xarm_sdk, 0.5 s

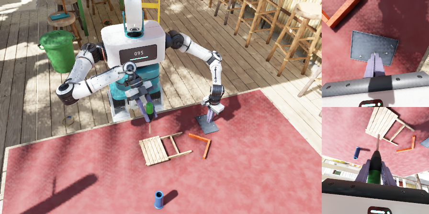R 464 -30 290, 60 22 -77, -34 94 0, 35. L 368 381 15, 0 0 -100, -93 -35 0, 2. Base. Camera 1231 -249 1186, -66 23 -72, 32 95 1
right.set_servo_cartesian([464.3, -29.9, 289.5, 179.8, 39.8, -160.3])
right.set_gripper_position(232)
left.set_servo_cartesian([367.7, 381.2, 15.0, 180.0, 0.1, -69.2])
left.set_gripper_position(11)
base.move(0.0, 0.0, 0.0)

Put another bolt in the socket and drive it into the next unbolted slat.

right.set_servo_cartesian([464.1, -29.8, 290.5, 179.8, 39.9, -160.3])
right.set_gripper_position(0)
left.set_servo_cartesian([367.7, 377.0, 29.1, 180.1, -0.9, -69.2])
left.set_gripper_position(2)
base.move(-0.2, 0.0, 0.0)
